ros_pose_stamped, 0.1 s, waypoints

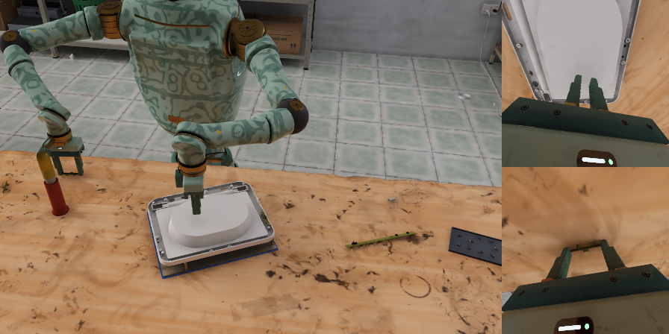R 425 -248 14, 0 0 -100, 34 -94 0, 56. L 533 270 123, 0 0 -100, 90 43 0, 16. Base. Camera 1327 737 937, -74 -30 -60, -37 93 0
right_pose: {position: {x: 0.4253, y: -0.2483, z: 0.0144}, orientation: {x: 0.985, y: 0.173, z: 0.002, w: 0.000}}
right_gripper: {position: 0.0558}
left_pose: {position: {x: 0.5332, y: 0.2703, z: 0.1230}, orientation: {x: 0.533, y: 0.846, z: -0.001, w: 0.001}}
left_gripper: {position: 0.0162}
base: {forward: 0.0000, left: 0.0000, turn_left: 0.000}

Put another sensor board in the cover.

right_pose: {position: {x: 0.4275, y: -0.2420, z: 0.0434}, orientation: {x: 0.973, y: 0.226, z: -0.004, w: 0.035}}
right_gripper: {position: 0.0523}
left_pose: {position: {x: 0.5333, y: 0.2704, z: 0.1230}, orientation: {x: 0.534, y: 0.846, z: 0.000, w: 0.001}}
base: {forward: -0.0001, left: 0.0000, turn_left: 0.000}
